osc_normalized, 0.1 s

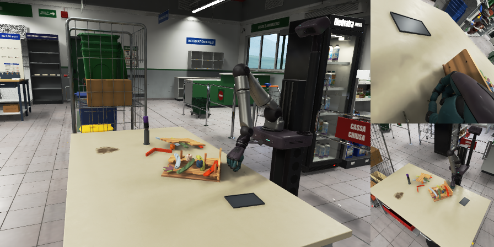R 415 154 13, 2 1 -100, 89 45 2, 0, tips 18 41 105, 19 54 107, 7 44 67, -10 42 59, -22 41 54. Base. Camera 1198 1263 573, -38 -90 -22, -92 38 3

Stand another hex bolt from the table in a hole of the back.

[0.000, 0.000, 0.000, 0.000, 0.000, 0.000, 1.00, 0.000, 0.006, -0.004, 0.000, 0.000, 0.000, 0.000, 0.000, 0.000, 0.000, 0.000, 0.000, 0.000, 0.000, 0.000, 0.000, 0.000, 0.000]
